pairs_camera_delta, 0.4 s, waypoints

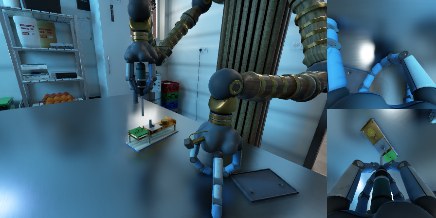R -88 -82 620, -1 95 31, -61 24 -76, 24, tips 0 -21 178, 20 1 178, -2 23 178, -23 -2 178. L 155 206 475, -1 95 32, -97 -9 23, 0, tips 0 10 163, 140 0 163, 0 -10 163, -140 0 162. Base. Camera 345, 1 -95 -32

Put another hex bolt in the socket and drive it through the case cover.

R: position x=+0 y=-1 z=+0 grip=-15 thumb thumb_x=+0 thumb_y=+29 thumb_z=-19 index index_x=-38 index_y=+0 index_z=-29 middle middle_x=+1 middle_y=-38 middle_z=-28 ring ring_x=+38 ring_y=+1 ring_z=-28 | L: position x=+0 y=+0 z=+0 rotation rx=-0.1 ry=+0.0 rz=+0.1 grip=+2 thumb thumb_x=+0 thumb_y=+1 thumb_z=+0 index index_x=+0 index_y=+0 index_z=+0 middle middle_x=+0 middle_y=-1 middle_z=+0 ring ring_x=+0 ring_y=+0 ring_z=+0 | base forward=+0 left=+0 turn_left=+0.0
